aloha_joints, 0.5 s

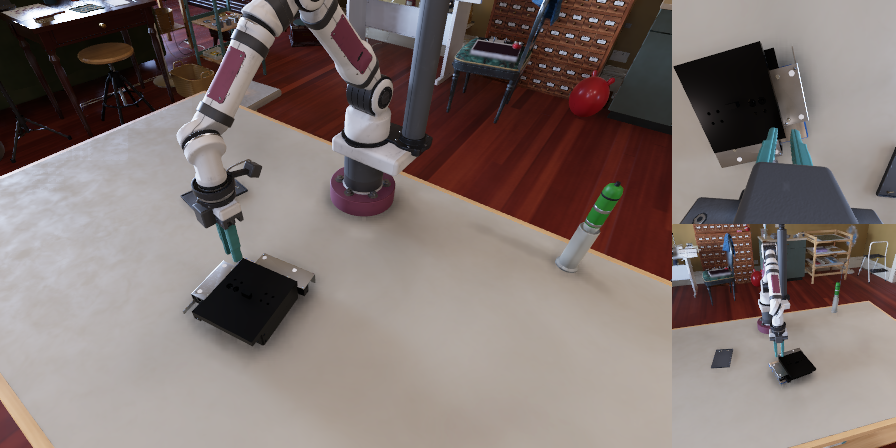R joints 6 34 102 -13 53 -11, 401 -38 98, -2 1 -100, -17 -99 -1, 18. Camera 693 424 652, -59 -43 -68, -60 80 1
[0.103, 0.592, 1.782, -0.224, 0.919, -0.188, 0.22]

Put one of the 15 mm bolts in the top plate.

[0.393, 0.529, 1.970, -0.206, 0.802, 0.088, 0.22]
